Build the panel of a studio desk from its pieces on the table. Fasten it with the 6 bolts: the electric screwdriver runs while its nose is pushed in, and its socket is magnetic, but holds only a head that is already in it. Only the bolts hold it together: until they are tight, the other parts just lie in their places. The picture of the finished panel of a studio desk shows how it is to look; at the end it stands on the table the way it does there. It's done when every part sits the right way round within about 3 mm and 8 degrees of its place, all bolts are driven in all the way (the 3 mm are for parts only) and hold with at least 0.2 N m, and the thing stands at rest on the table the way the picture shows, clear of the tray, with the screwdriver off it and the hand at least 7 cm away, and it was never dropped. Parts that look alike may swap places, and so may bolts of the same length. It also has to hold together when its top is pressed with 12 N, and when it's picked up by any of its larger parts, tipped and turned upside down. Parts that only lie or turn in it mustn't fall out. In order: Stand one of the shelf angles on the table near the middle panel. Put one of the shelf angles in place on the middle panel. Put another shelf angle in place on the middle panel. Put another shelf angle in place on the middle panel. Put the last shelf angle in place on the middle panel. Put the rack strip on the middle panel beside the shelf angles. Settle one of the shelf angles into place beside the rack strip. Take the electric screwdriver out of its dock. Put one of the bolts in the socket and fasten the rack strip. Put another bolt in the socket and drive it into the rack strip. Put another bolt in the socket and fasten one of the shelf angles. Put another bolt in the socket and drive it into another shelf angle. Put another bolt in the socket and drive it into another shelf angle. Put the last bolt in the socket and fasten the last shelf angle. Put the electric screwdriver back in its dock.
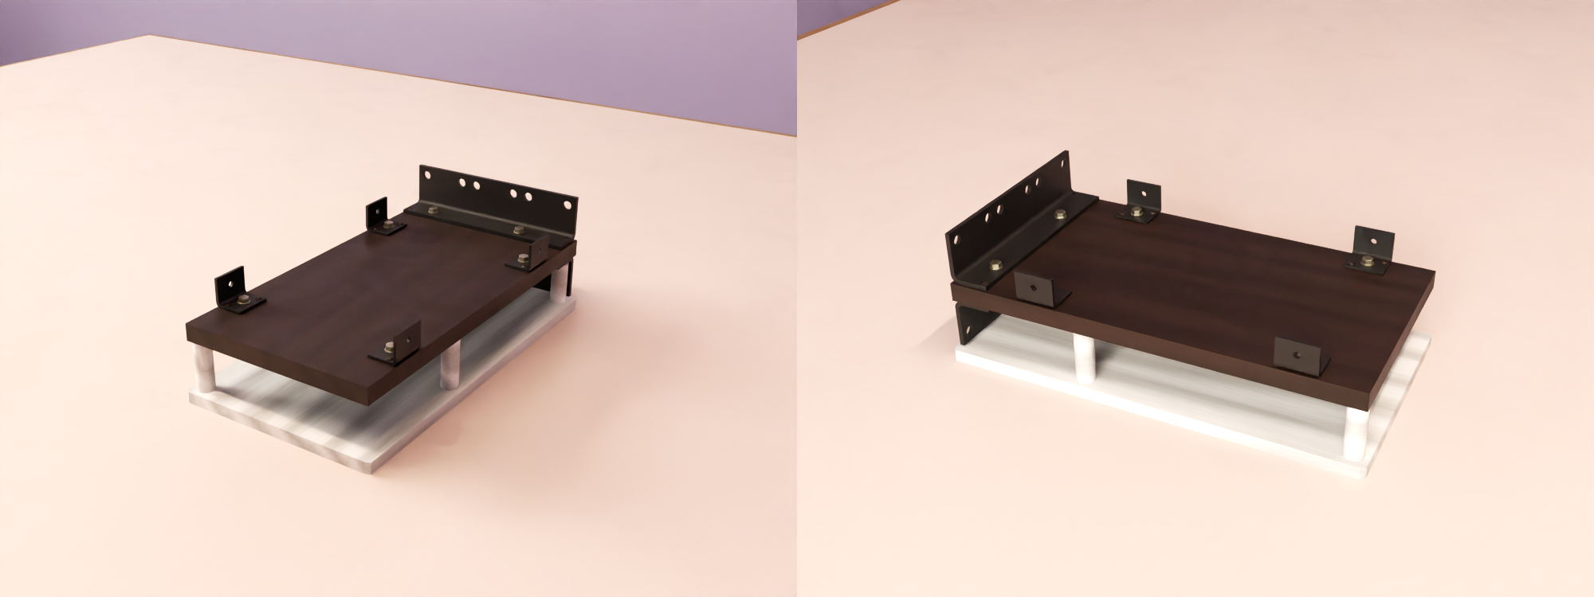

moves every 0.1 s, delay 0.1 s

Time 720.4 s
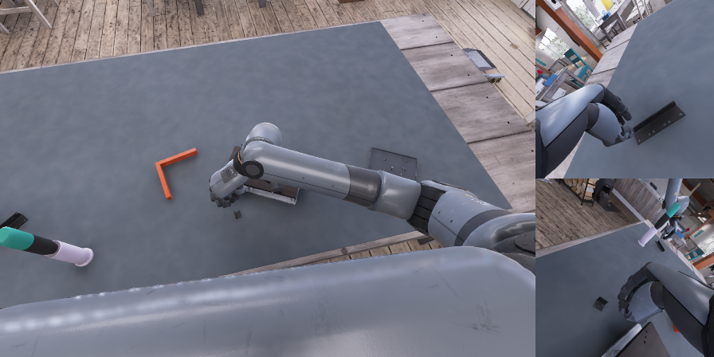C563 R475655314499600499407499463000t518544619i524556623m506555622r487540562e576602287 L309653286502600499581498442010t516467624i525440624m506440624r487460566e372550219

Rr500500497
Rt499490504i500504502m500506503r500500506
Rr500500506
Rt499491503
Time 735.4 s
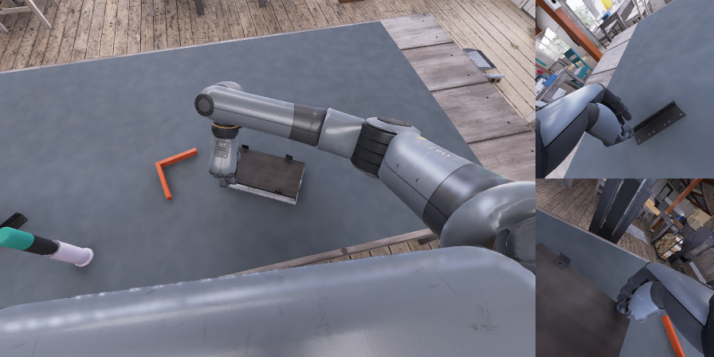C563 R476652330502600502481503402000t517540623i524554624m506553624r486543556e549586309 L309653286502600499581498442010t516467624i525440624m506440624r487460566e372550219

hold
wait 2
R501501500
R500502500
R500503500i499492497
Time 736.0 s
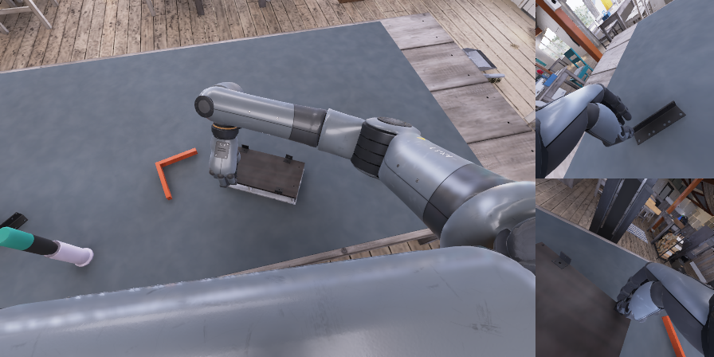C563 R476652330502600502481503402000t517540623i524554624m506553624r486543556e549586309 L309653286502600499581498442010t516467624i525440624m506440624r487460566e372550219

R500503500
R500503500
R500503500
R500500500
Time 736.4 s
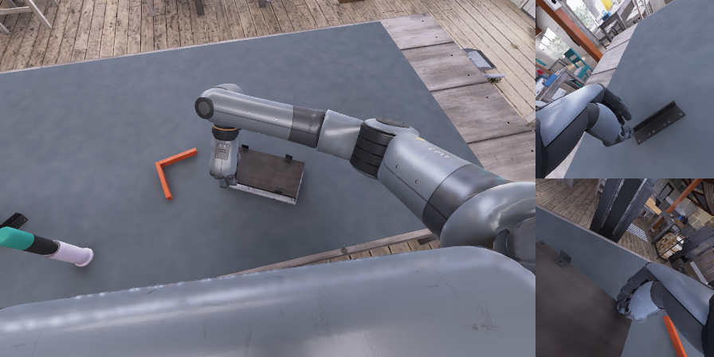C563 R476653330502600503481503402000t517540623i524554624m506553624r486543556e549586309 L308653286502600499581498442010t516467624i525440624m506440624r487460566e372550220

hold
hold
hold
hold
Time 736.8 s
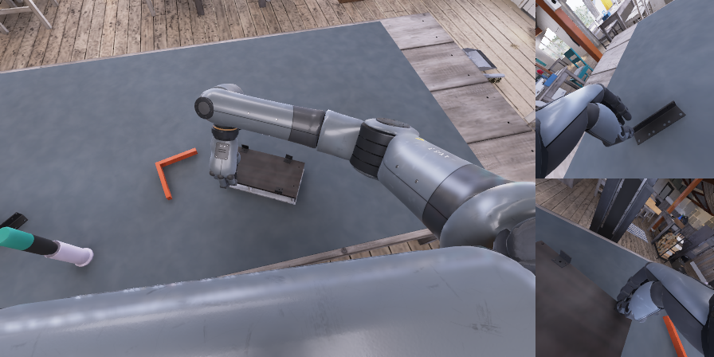C563 R476653330502600503481503402000t517540623i524554624m506553624r486543556e549586309 L309653286502600499581498442010t516467624i525440624m506440624r487460566e372550219

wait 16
R500501500
R500502500
hold
hold
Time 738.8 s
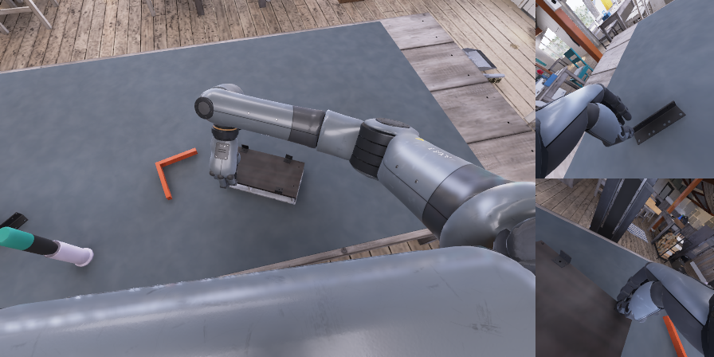C563 R476653330502600503481503402000t517540623i524554624m506553624r486543556e549586309 L308653286502600499581498442010t516467624i525440624m506440624r487460566e372550220

hold
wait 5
Re498507495
R500501500
Rt501510497i499493498m500496498
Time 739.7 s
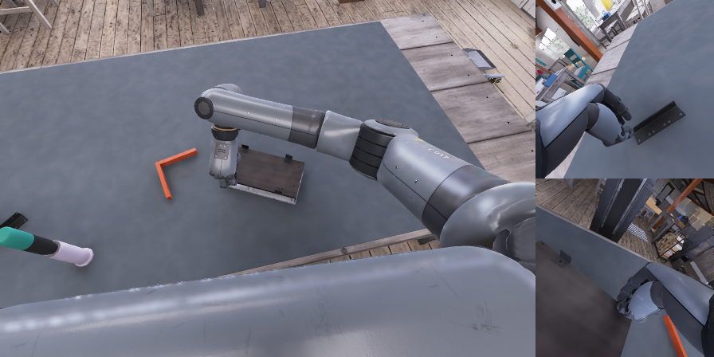C563 R476653330502600503481503402000t517540623i524554624m506553624r486543556e548588308 L308653286502600499581498442010t516467624i525440624m506440624r487460566e372550220

Rt500504499i500498499m500498499
Rt500499500i500501500m500501500
Ri500501500m500501500
Rt500498500i500502500m500502500
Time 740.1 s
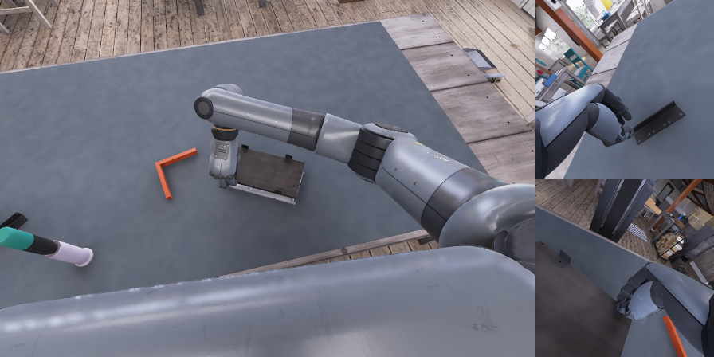C563 R476653330502600503481503402000t517539623i524555624m506554624r486543556e548588308 L308653286502600499581498442010t516467624i525440624m506440624r487460566e372550220

R501500501t500497500i500502500m500502500
Rt500496500i500503500m500503500
Ri500502500m500502500
R500500500
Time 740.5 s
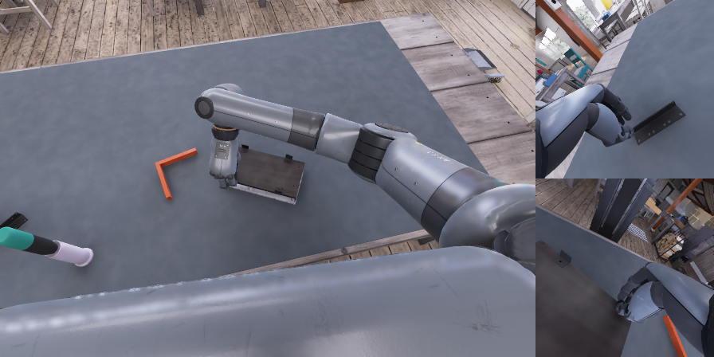C563 R476653330502600502481503402005t517536623i524558625m506557624r486543556e549588307 L309653286502600499581498442010t516467624i525440624m506440624r487460566e372549219

Rm500501500
R500499500i500501500m500502500r500499505
R500492500m500502500
R499484500i500501500r500499505
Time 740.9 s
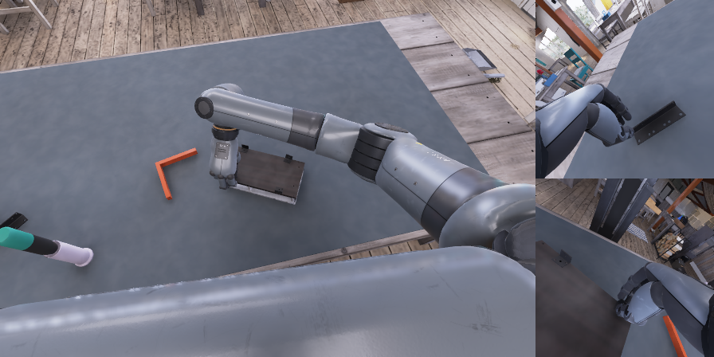C563 R476653330502600502481503402007t517535623i525559624m506558624r487542559e549587308 L309653286502600499581498442010t516467624i525440624m506440624r487460566e372549219

R492480499t500499501i500501500m500501500r500499505
R485481499r500499505
R482484499r500499504e487489506
R484488499e489485508
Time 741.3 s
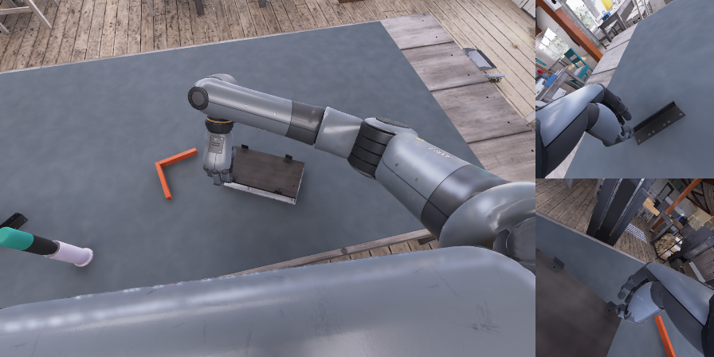C563 R472645330502600502482503402010t517534624i525560624m506560624r487541565e546584310 L308653286502600499581498442010t516467624i525440624m506440624r487460566e372550219

R491493499
hold
hold
hold
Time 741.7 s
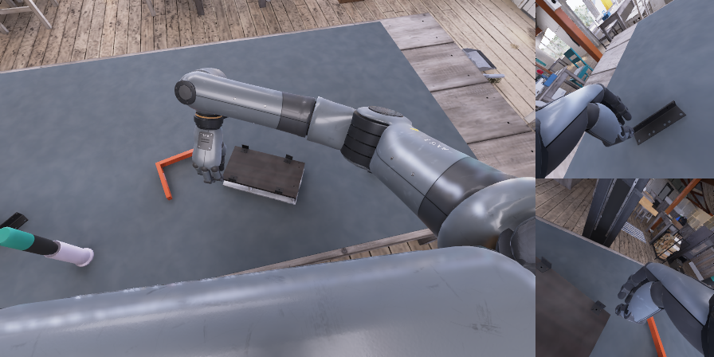C563 R469642330502600502482503402010t517534624i525560624m506560624r487540566e544582311 L309653286502600499581498442010t516467624i525440624m506440624r487460566e372550219

hold
hold
hold
hold
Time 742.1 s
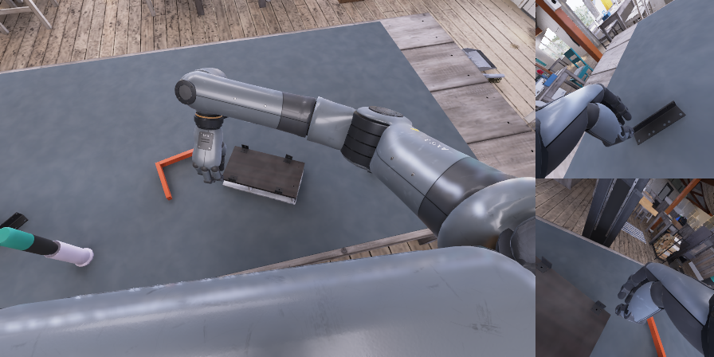C563 R469642330502600502481503402010t517534624i525560624m506560624r487540566e544582311 L309653286502600499581498442010t516467624i525440624m506440624r487460566e372550219

hold
hold
hold
hold
hold
R500500500
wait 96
L506502501t500506500i501494500m500494500
L517506502t500511500i501489500m500488500
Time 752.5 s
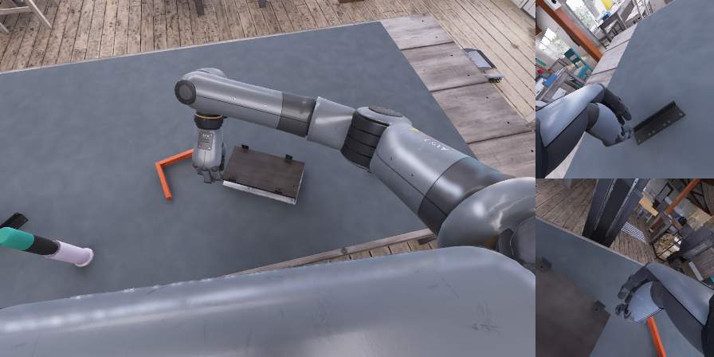C563 R468642330502600502481503402010t517534624i525560624m506560624r487540566e544582311 L309653286502600499581498442010t516467624i525440624m506440624r487460566e372550219

L526509503t500516500i501484500m500484500
L529510503500501500500t500518500i502483500m500482500
L526511503t500517500i502484500m500483500
L520513502m500489500
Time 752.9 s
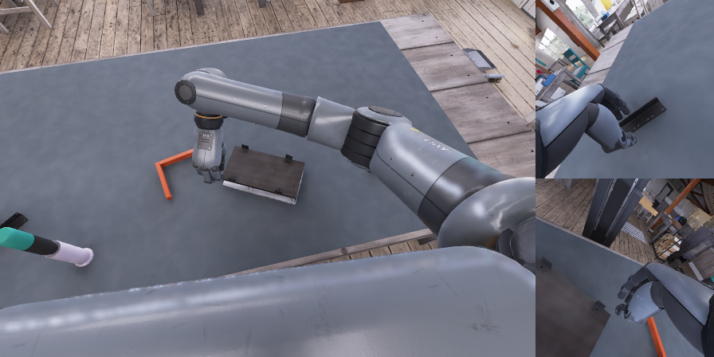C563 R468642330502600502481503402010t517534624i525560624m506560624r487540566e544582311 L319657287501600499581498441048t516485624i526421624m506421624r487460566e373553215

L511513501
L503512502
L497508503
L495503504
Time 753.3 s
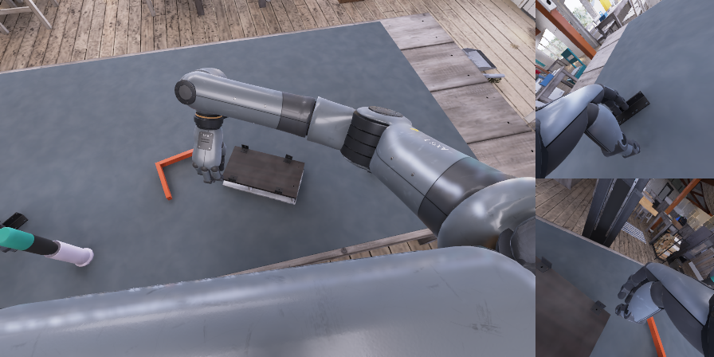C563 R468642330502600502482503402010t517534624i525560624m506560624r487540566e544582311 L323663288502600499581498441063t516493624i527414624m506413624r487460566e374558215

L494501505
L494501505
L494501505
L493501504
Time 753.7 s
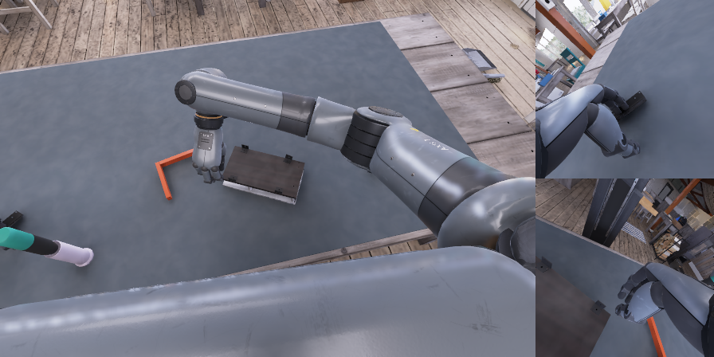C563 R468642330502600502481503402010t517534624i525560624m506560624r487540566e544582311 L321664290502600499581498441064t516493624i527414624m506413624r487460566e374560217

L495498504
L496493503
L495487502t501494500i499507500m500506500
L490484499t501488500i499512500m500511500
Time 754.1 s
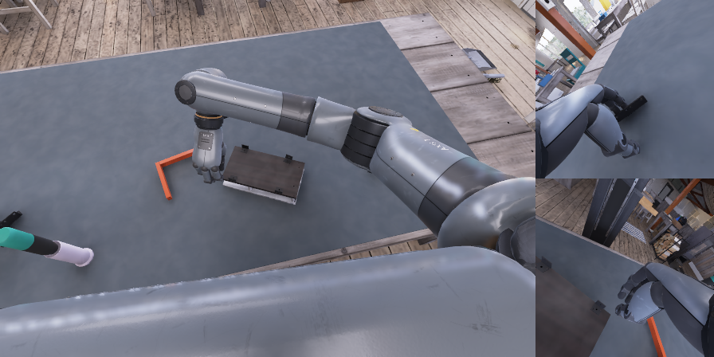C563 R469642330502600502481503402010t517534624i525560624m506560624r487540566e544582311 L318662292502600499581498441063t516493624i527414624m506413624r487460566e373558218

L482484497t500488500i499512500m500512500
L475487496t500489500i499512500m500512500
L473490495t500490500i499511500m500512500
L475491496t500491500i499511500m500512500
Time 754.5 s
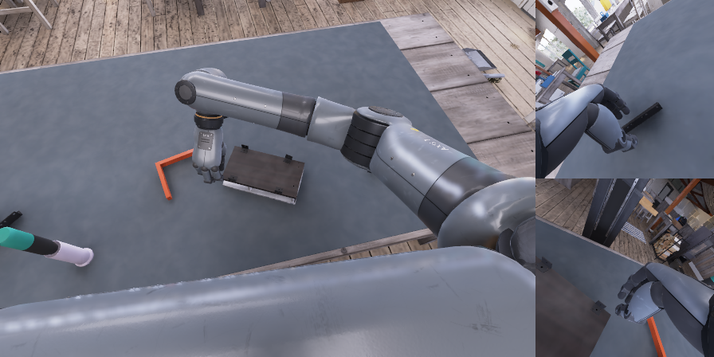C563 R468642330502600502481503402010t517534624i525560624m506560624r487540566e544582311 L310656290502600499581498441035t517480624i526429625m506428625r487460566e372553222

L483493497t500490500i500505500m500510500
L492496499t500494500i500505500m500505500
Lt500496500i500504500m500503500
Li500501500
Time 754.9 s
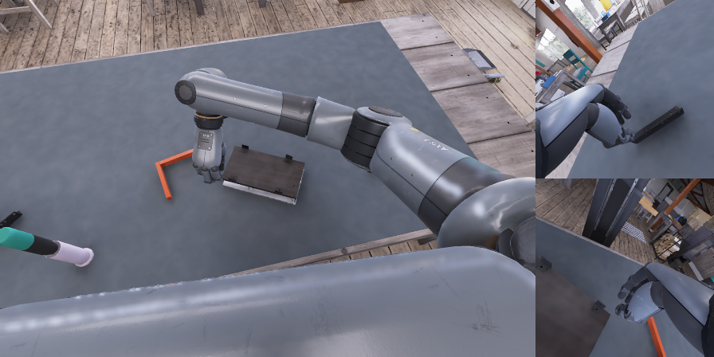C563 R468642330502600502481503402010t517534624i525560624m506560624r487540566e544582311 L303653289502600499581498441015t517470624i525438625m506439625r487460566e372552224

Lt501493498i500503499m500504499r500500499
Lt501487496i500505498m500506497r500500497
Lt501487496i499506498m500506497
Lt500492498r500500497
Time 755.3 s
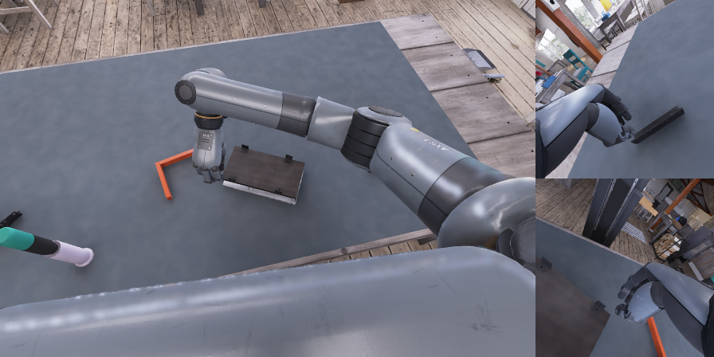C563 R468642330502600502481503402010t517534624i525560624m506560624r487540566e544582311 L304654289502600499581498441001t518461621i524442623m506444623r487460565e372553224

Lt499508503i500496502m500495503r500500503
Lm500494503
Lr500500503
Li500499500
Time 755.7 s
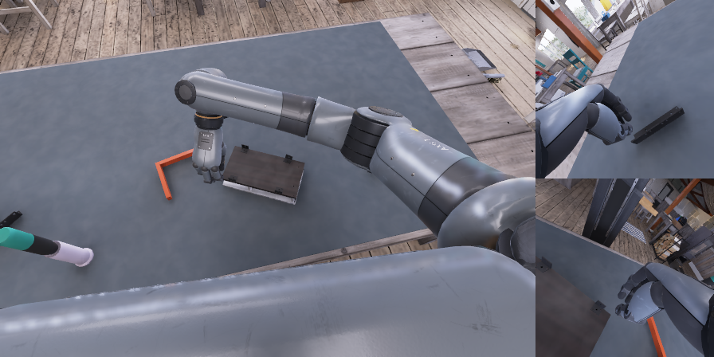C563 R468642330502600502481503402010t517534624i525560624m506560624r487540566e544582311 L304654289502600499581498441008t517465623i525440625m506441625r487460566e372553224

hold
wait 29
L502500501
L508501504
L515502508
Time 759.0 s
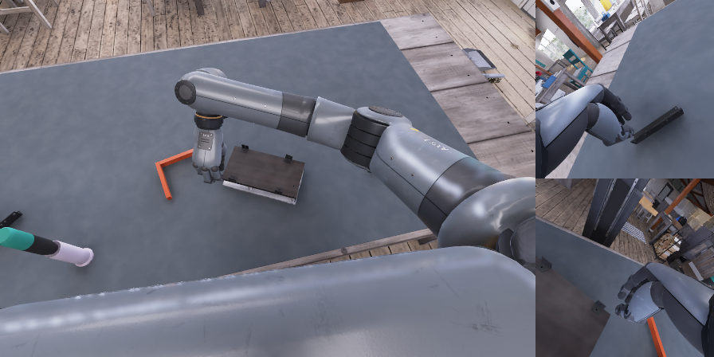C563 R468642330502600502481503402010t517534624i525560624m506560624r487540566e544582311 L305654290502600499581498441010t517466624i525440624m506440625r487460567e372553223

L519503511
L519503512
L515506508e500503501
L510508505
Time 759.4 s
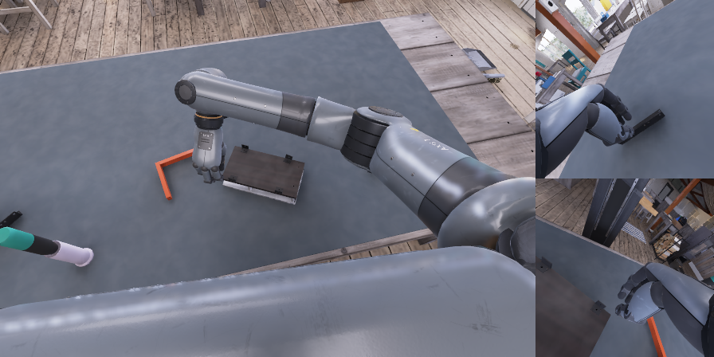C563 R468642330502600502481503402010t517534624i525560624m506560624r487540566e544582311 L312656295501600499581498441010t517466624i525440624m506440625r487460567e372554223

L504505502
L501502500
hold
hold
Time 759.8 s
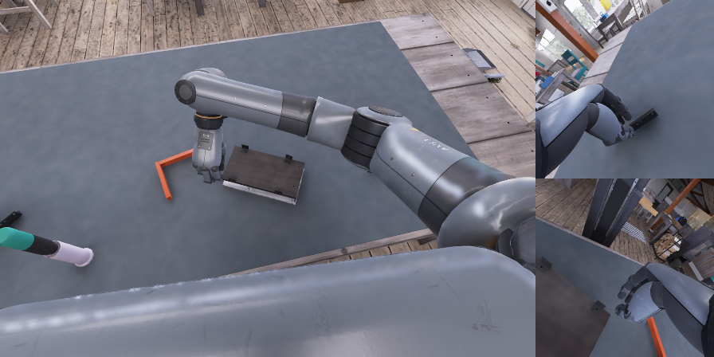C563 R468642330502600502481503402010t517534624i525560624m506560624r487540566e544582311 L314657295502600499581498441010t517466624i525440624m506440625r487460567e372555223

hold
L500501500
L499503500
L499504500
L500505500
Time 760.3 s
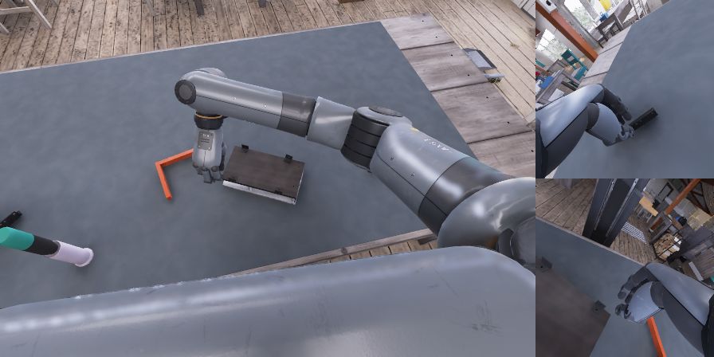C563 R468642330502600502481503402010t517534624i525560624m506560624r487540566e544582311 L313658295502600499581498441010t517466624i525440624m506440625r487460567e373556223

L501505500
L501505500
L500505500
L500505500
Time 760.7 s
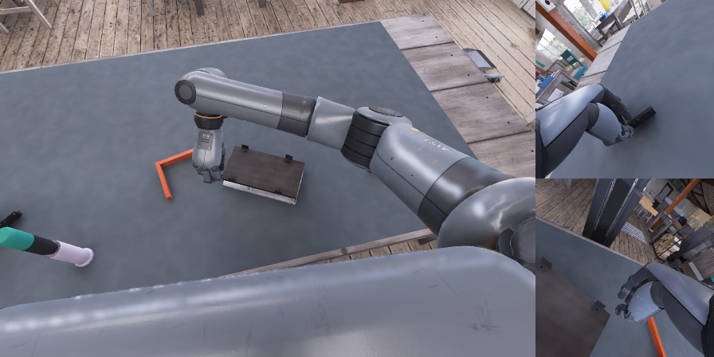C563 R468642330502600502481503402010t517534624i525560624m506560624r487540566e544582311 L313661295502600499581498441010t517466624i525440624m506440625r487460567e373559223

L500505500
L500505501
L500505501
L500505500
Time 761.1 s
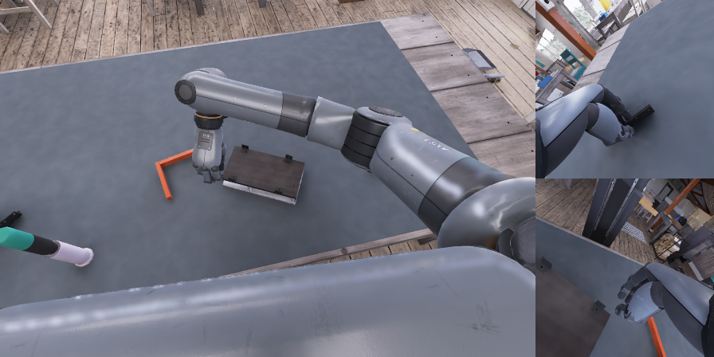C563 R468642330502600502481503402010t517534624i525560624m506560624r487540566e544582311 L313663296502600499581498441010t517466624i525440624m506440625r487460567e373561224

L500505499
L501503500
L501502500
L500502499
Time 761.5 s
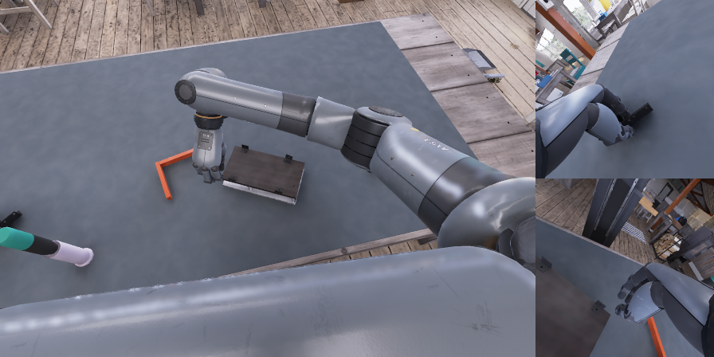C563 R468642330502600502481503402010t517534624i525560624m506560624r487540566e544582311 L314664296502600499581498441010t517466624i525440624m506440625r487460567e374563224

hold
L500500500
hold
hold
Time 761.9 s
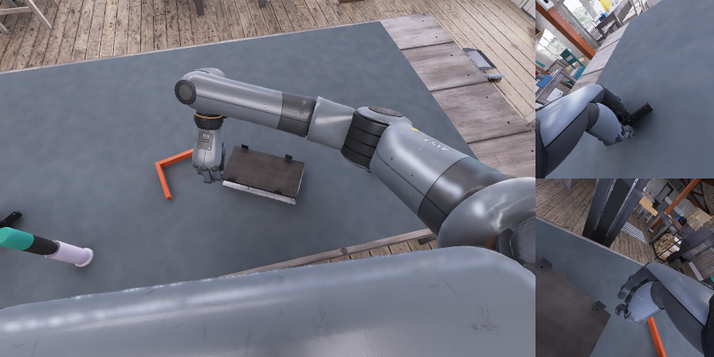C563 R468642330502600502481503402010t517534624i525560624m506560624r487540566e544582311 L313664296502600499581498441010t517466624i525440624m506440625r487460567e374563224

L500500499
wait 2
Li500500501
Lt500495500i500504500m500505500
Lt500494500i500505500
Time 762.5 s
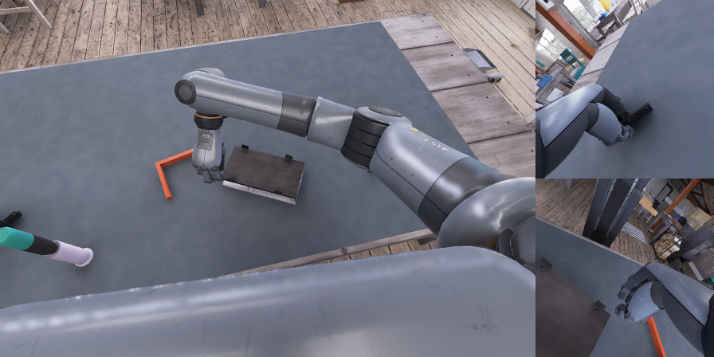C563 R468642330502600502481503402010t517534624i525560624m506560624r487540566e544582311 L313664295502600499581498441010t517466624i525440625m506440625r487460567e374563224

Lt500494500i499506500m500505500
Lt500494500i500505500m500505500
Lt500497499i500501499m500501499
Lt501491497i500503498m500504498r500500498
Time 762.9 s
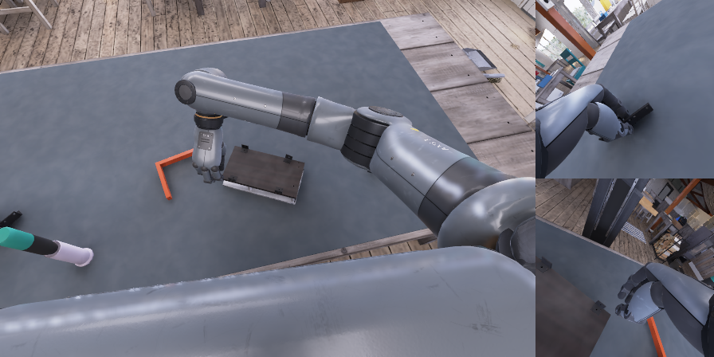C563 R468642330502600502481503402010t517534624i525560624m506560624r487540566e544582311 L313664295502600499581498441000t516462625i524445625m506446625r487460567e373563224

Lt502486494i500506497m500506496r500500497
Lt502484494i499507497m500507496
Li499508497m500508496r500500497
Lr500500497
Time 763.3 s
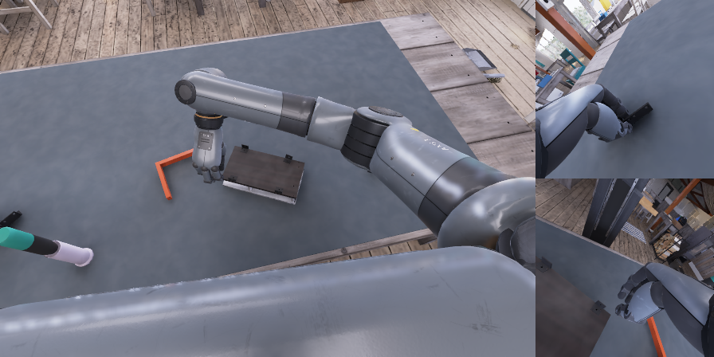C563 R468642330502600502481503402010t517534624i525560624m506560624r487540566e544582311 L313664295502600499581498441000t516460623i524446624m506446624r487460564e374563224

Lr500500497
Lr500500497
Lr500500497
hold
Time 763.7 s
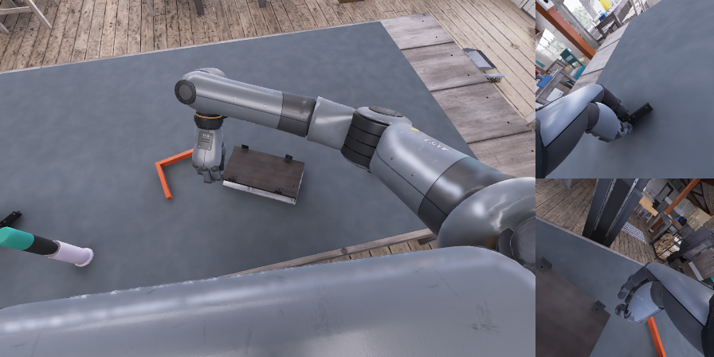C563 R468642330502600502481503402010t517534624i525560624m506560624r487540566e544582311 L313664295502600499581498441000t516460623i524446624m506446624r487460560e374563224

Lr500499498
hold
Lr500499499
Lr500499499
Lr500499499
Lr500499499
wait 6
Li499507498
hold
Lt502484494
